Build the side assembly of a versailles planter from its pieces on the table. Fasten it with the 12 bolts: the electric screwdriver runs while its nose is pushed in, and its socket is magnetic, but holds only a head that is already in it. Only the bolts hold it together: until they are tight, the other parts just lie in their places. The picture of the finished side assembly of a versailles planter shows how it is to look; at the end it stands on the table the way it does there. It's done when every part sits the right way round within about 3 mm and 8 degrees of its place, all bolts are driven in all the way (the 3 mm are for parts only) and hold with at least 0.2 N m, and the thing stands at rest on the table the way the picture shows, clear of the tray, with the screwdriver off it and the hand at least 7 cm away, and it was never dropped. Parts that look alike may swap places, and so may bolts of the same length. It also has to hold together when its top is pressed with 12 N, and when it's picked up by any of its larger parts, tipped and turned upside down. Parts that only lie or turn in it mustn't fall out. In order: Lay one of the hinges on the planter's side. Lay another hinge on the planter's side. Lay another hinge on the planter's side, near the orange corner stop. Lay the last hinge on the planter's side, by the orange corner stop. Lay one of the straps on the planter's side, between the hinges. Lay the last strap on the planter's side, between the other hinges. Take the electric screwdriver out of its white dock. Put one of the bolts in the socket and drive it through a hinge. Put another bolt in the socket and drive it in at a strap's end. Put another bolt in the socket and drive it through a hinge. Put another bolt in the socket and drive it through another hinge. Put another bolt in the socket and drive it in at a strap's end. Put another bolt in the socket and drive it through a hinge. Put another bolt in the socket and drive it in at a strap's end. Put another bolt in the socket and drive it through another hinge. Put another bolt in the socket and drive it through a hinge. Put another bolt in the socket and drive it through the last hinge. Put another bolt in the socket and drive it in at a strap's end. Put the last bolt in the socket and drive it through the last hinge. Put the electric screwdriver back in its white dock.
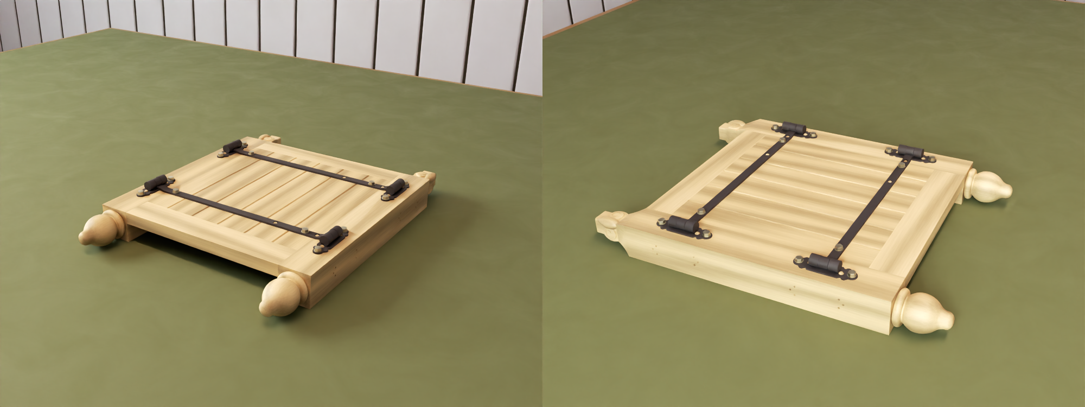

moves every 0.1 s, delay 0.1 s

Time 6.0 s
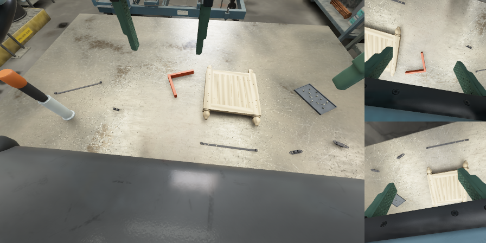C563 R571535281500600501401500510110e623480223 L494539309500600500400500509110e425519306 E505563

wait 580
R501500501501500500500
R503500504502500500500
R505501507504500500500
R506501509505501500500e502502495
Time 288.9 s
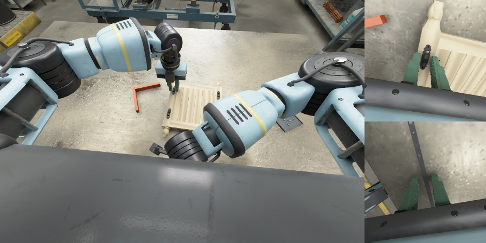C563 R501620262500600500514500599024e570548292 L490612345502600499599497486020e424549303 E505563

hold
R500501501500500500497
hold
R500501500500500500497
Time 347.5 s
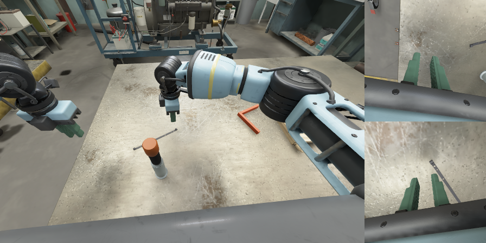C552 R489610339499600500515500401023e559547305 L412592307499600500600501503020e364542250 E495552

R474508474500481499504 L470500467
R474509475500482500500 L469501467
R478509479500485500497 L471502469
R485508485500490500500 L474500473
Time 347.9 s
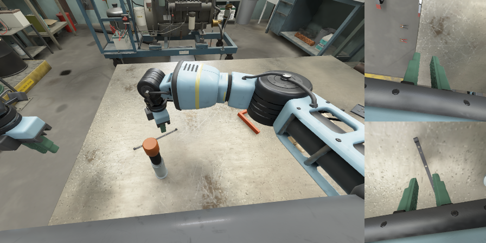C552 R478614328500600500541500409027e552549304 L399592293499600500600501503020e357542231 E495552

R492507491500494500500 L479499479
R496505496 L485499486
R498503500 L492499492
hold
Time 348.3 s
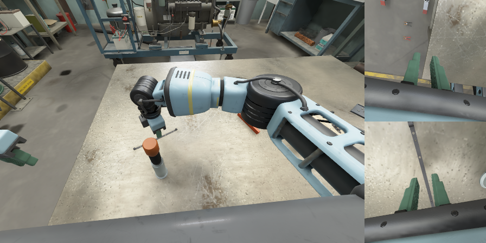C552 R474616325500600500548500413024e548551303 L390592285499600500600501503020e355541217 E495552

R500501500
L500500500
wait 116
R498504500
R495510499
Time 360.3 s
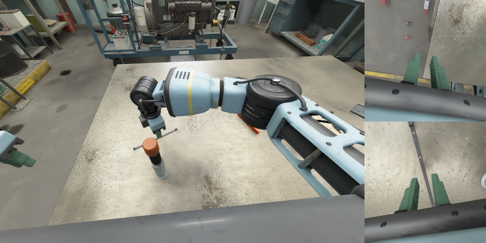C552 R474616325500600500548500412024e548551303 L390592284499600499600501503020e355541216 E495552

R494516497500499500500
R495518497
R497516498
R498513499
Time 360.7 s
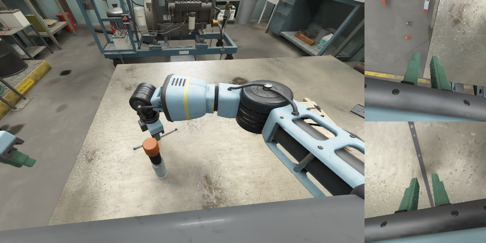C552 R472623324500600500549499413024e545555302 L390592284499600499600501503020e355541216 E495552

R499509500
R500506500
hold
R500502500500500500497
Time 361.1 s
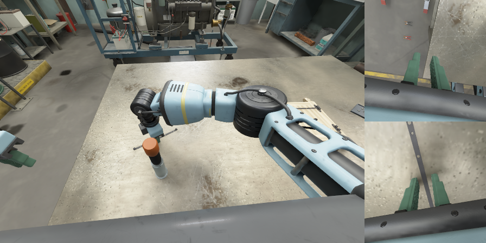C552 R472627324500600500549500413024e544557301 L390592284499600499600501503020e355541216 E495552

hold
R500502500500500500497
hold
R500502500500500500497
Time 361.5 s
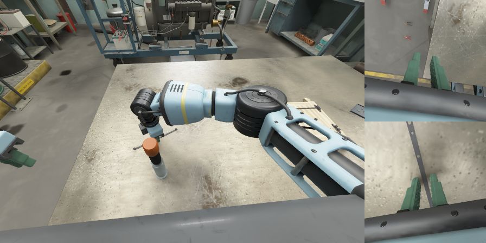C552 R472627324500600500549500413019e544557302 L390592284499600499600501503020e355541216 E495552

hold
R500502500500500500497
hold
R500502500500500500497
